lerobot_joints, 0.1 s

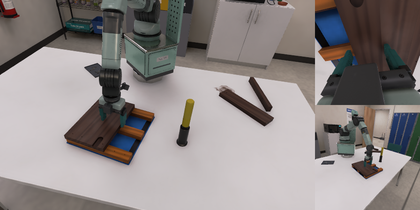R joints -40 58 6 93 -16 30 20, 381 321 57, 3 -4 -100, 60 -80 5, 84. Camera 597 930 684, -45 -62 -65, -83 55 5
{"j1.pos": -39.5, "j2.pos": 57.6, "j3.pos": 6.2, "j4.pos": 93.5, "j5.pos": -15.9, "j6.pos": 30.1, "j7.pos": 20.1, "grip.pos": 89}

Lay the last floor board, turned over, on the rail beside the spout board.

{"j1.pos": -39.4, "j2.pos": 57.1, "j3.pos": 6.3, "j4.pos": 93.7, "j5.pos": -15.8, "j6.pos": 30.4, "j7.pos": 20.0, "grip.pos": 89}
